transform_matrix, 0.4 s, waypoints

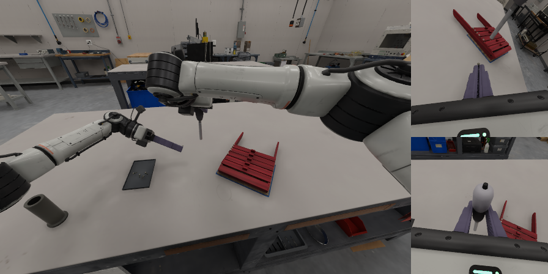R 617 39 252, 81 -16 -57, -17 -98 3, 29. L 592 127 85, 1 -88 -47, -75 -32 58, 2. Base. Camera 158 3 450, 82 3 -57, 4 -100 0
right matrix: 0.565 -0.173 0.807 0.617 -0.072 -0.984 -0.160 0.039 0.822 0.032 -0.569 0.252; gripper: 0.029
left matrix: 0.662 -0.750 0.012 0.592 -0.347 -0.320 -0.882 0.127 0.665 0.579 -0.472 0.085; gripper: 0.002
base: 0.000 0.000 0.000

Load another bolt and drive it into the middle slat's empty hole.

right matrix: 0.554 -0.173 0.814 0.611 -0.095 -0.985 -0.144 0.049 0.827 0.002 -0.562 0.240; gripper: 0.020
left matrix: 0.215 -0.977 0.013 0.599 -0.265 -0.071 -0.962 0.095 0.940 0.203 -0.274 0.087; gripper: 0.000
